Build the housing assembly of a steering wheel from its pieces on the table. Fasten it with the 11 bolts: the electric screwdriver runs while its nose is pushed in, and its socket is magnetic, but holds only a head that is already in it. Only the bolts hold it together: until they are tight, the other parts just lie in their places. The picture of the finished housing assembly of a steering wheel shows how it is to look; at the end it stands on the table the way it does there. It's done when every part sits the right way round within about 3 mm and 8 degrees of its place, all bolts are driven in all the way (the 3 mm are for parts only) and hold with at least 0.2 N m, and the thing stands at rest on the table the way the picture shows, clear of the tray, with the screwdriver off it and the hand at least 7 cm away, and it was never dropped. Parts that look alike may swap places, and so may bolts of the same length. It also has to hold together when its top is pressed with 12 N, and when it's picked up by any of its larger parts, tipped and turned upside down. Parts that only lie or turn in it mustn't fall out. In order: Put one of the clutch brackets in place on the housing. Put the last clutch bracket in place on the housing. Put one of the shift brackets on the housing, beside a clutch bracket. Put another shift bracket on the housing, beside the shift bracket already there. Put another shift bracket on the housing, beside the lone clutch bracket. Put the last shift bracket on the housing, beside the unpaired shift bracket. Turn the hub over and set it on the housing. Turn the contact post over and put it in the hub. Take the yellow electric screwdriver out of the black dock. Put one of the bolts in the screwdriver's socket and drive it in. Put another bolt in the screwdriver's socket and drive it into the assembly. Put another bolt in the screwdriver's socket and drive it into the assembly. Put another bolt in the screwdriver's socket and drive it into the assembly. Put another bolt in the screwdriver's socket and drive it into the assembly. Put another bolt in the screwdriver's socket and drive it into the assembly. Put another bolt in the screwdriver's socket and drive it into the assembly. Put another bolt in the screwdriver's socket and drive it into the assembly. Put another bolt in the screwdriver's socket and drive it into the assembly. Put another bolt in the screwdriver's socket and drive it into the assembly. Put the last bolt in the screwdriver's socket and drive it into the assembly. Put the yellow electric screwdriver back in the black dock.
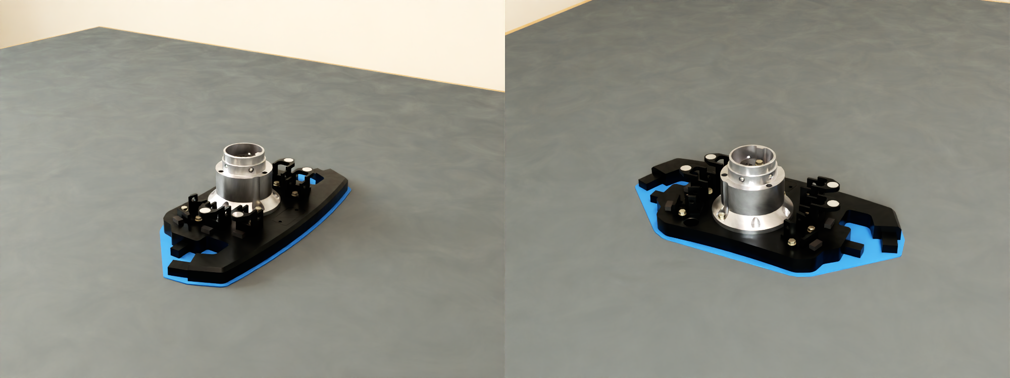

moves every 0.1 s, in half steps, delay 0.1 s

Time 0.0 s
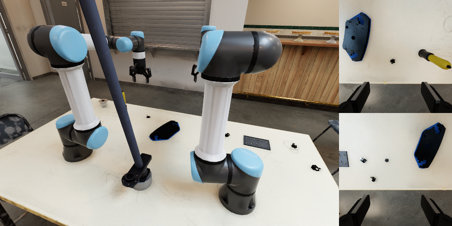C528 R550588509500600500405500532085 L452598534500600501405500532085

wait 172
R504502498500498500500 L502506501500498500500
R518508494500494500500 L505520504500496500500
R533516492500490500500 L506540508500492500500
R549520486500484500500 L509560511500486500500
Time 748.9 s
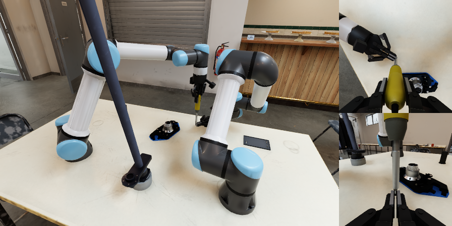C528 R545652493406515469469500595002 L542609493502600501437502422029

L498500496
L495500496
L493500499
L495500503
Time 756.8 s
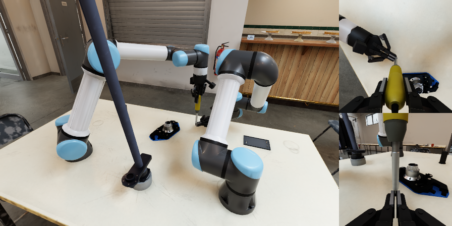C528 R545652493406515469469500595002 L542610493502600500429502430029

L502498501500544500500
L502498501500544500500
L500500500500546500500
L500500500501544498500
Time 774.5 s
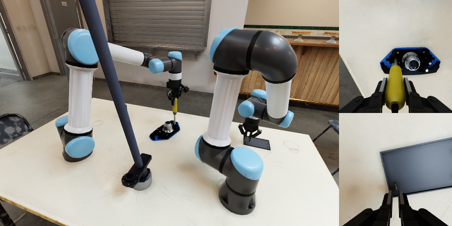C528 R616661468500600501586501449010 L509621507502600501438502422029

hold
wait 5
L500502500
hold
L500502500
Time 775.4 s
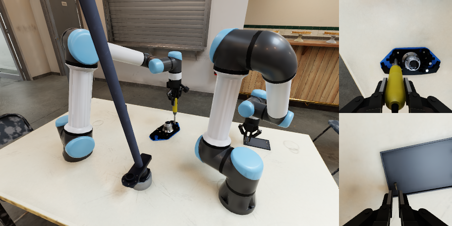C528 R616661468500600501586501449010 L509622507502600501438502422029

L500502500
L500504500
hold
L500502500
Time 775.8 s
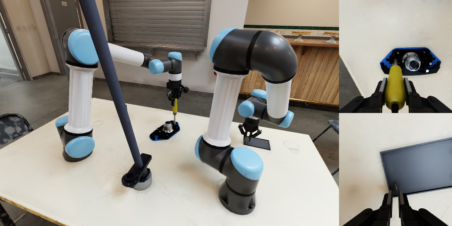C528 R616661468500600501586501449010 L509622507502600501438502422029

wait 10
L500500500
L500494500
L500492500
L500494500
hold
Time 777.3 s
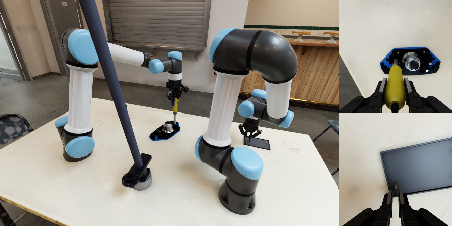C528 R616661468500600501586501449010 L509621507502600501438502422029

hold
hold
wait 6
L498500499
L498502499
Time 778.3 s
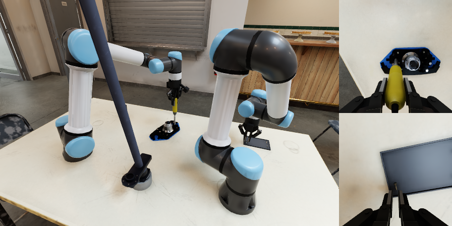C528 R616661468500600501586501449010 L508621507502600501438502422029

L500502500
L500502500
L500502500
L500502500
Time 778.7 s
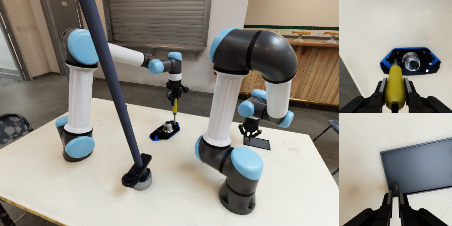C528 R616661468500600501586501449010 L508622507502600501438502422029

L500502500
L500502500
L500502500
L500502500
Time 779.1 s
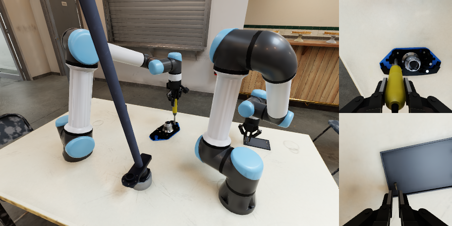C528 R616661468500600501586501449010 L508623507502600501438502422029

hold
hold
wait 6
L499502502
L499506502
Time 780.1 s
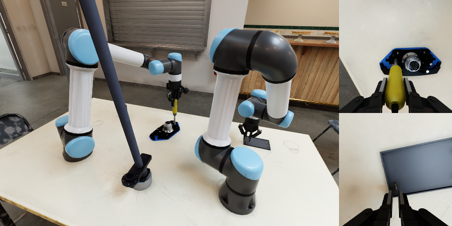C528 R616661468500600501586501449010 L508623507502600501438502422029

L500508500
L500506500
L500508500
hold
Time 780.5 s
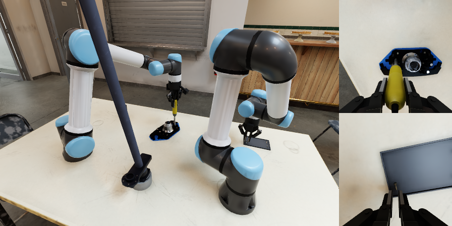C528 R616661468500600501586501449010 L508624507502600500438502422029

L500508500
L500506500
hold
hold
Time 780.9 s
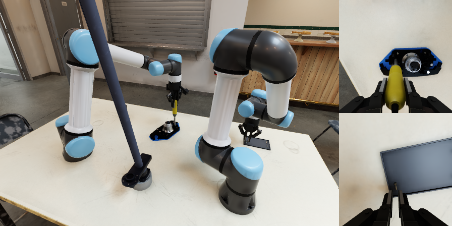C528 R616661468500600501586501449010 L508625507502600500438502422029

hold
L500508500
L500510500
L500510500
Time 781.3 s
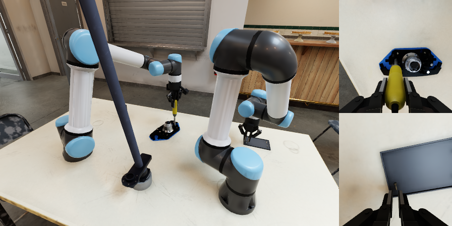C528 R616661468500600501586501449010 L508625507502600500438502422029

L500510500
hold
L500510500
hold
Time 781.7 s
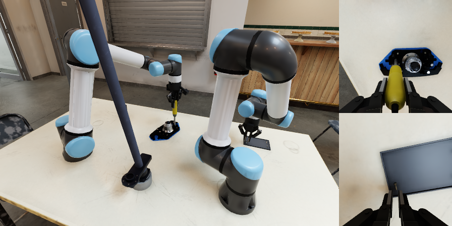C528 R616661468500600501586501449010 L508625507502600500438502422029

L500510500
hold
L500510500
hold
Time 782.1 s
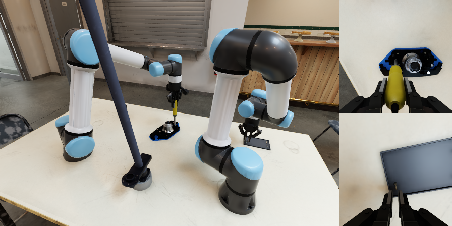C528 R616661468500600501586501449010 L509625507502600500438501422029

hold
L498510499
hold
hold
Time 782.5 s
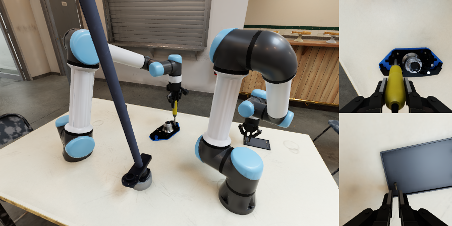C528 R616661468500600501586501449010 L508626507502600500438502422029

L500510500
hold
hold
hold
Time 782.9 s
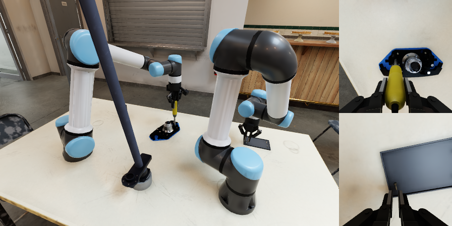C528 R616661468500600501586501449010 L508626507502600500438502422029

L500510500
hold
L499510502
hold
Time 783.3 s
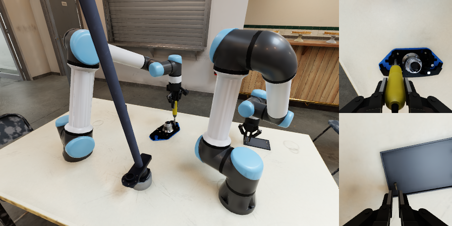C528 R616661468500600501586501449010 L509626507502600500438502422029

L500510500
hold
hold
hold
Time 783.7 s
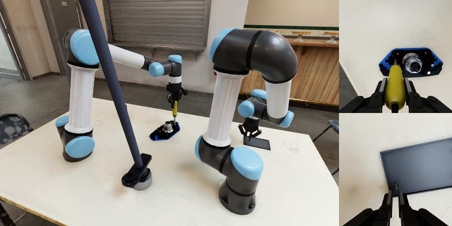C528 R616661468500600501586501449010 L509626507502600500438501422029

L498510499
hold
L500510500
hold
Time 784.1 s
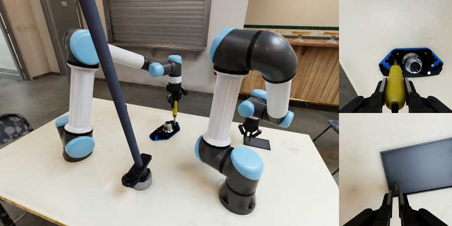C528 R616661468500600501586501449010 L508626507502600501438502422029

hold
hold
hold
L499510502
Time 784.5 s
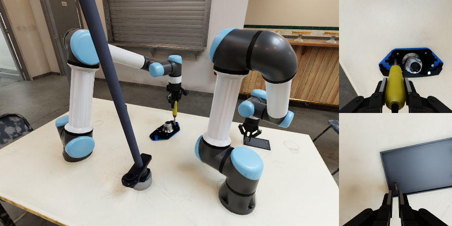C528 R616661468500600501586501449010 L509626507502600500438501422029

hold
L500510500
hold
L498510499
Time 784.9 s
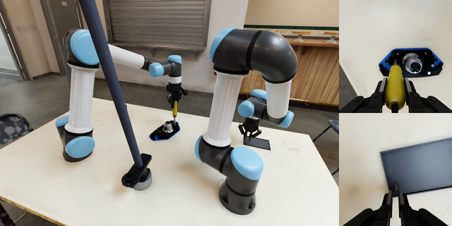C528 R616661468500600501586501449010 L509627507502600500438501421029

hold
hold
hold
hold
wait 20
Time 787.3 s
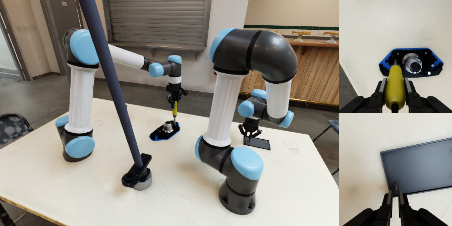C528 R616661468500600501586501449010 L508627507502600500438502422029

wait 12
R500502500
R500504500
R500506500
hold
R500504500
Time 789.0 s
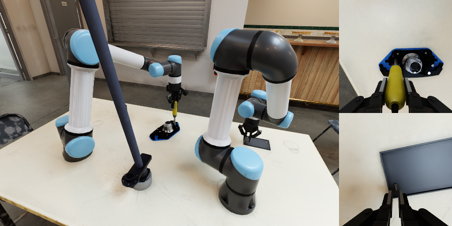C528 R616662468500600501586501449010 L508627507502600500438502422029

R500504500
R500504500
R502504501
R500504500
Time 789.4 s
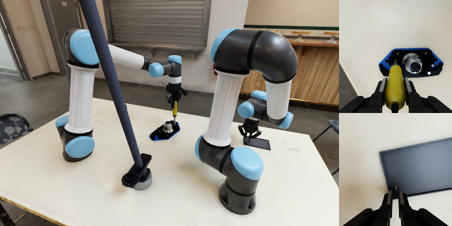C528 R616663468500600501586501449010 L508627507502600500438502422029

R500504500
R500504500
R501504498
R501504498
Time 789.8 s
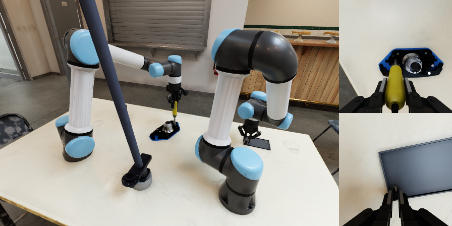C528 R616664468500600501586501449010 L508627507502600500438502422029

R500504500
hold
R500502500
hold
hold
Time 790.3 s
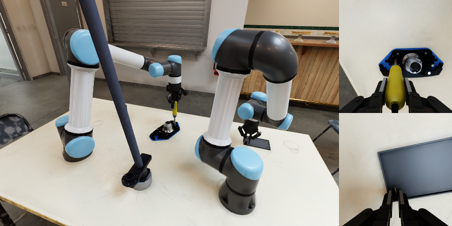C528 R616664468500600501586501449010 L508627507502600500438502422029

hold
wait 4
R500502500
R500504500
hold
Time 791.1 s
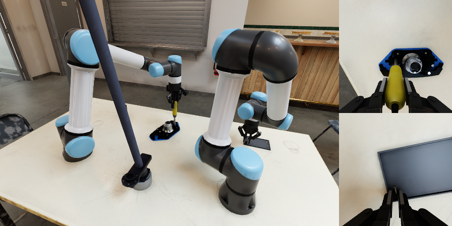C528 R616664468500600501586501449010 L508627507502600500438502422029

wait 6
R500502500
R499500502498500499500
R499498502
hold
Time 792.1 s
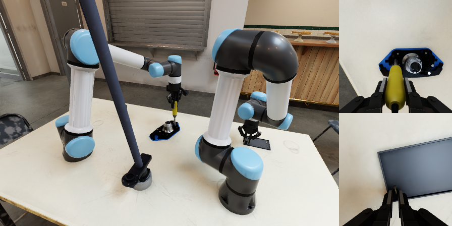C528 R616664468500600500586500449010 L508627507502600500438502422029

hold
R500500500502500501497
hold
hold
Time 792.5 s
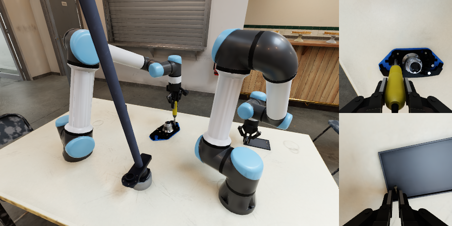C528 R616664468500600500586500449003 L508627507502600500438502422029

hold
hold
R503502505
R506502508
R508502509
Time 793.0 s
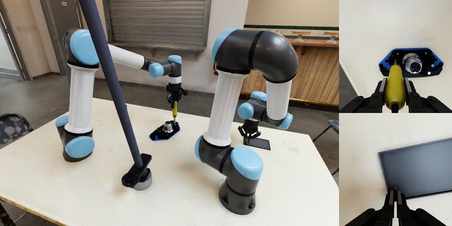C528 R617664469500600500586500449004 L508627507502600500438502422029

R509502511
R509502511
R509500511
R508498512
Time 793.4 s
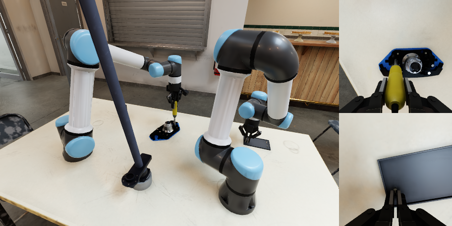C528 R619665471500600500586500449004 L508627507502600500438502422029

R508498512
R509500511
R509502511
R508502512
